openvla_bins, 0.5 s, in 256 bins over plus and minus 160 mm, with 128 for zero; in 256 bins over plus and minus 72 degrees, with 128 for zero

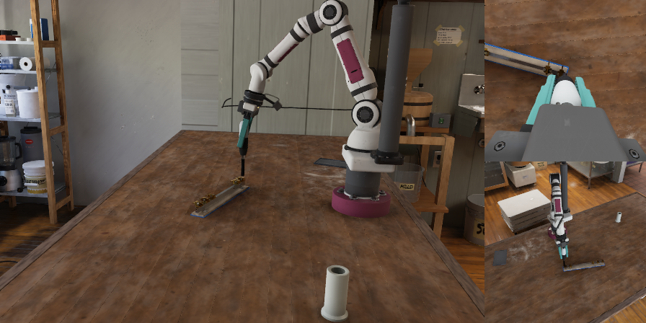R -1 -63 1489, -25 92 28, 25 -22 94, 30. Camera 470, 2 -97 -25

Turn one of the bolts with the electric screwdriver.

128 132 129 128 128 128 64
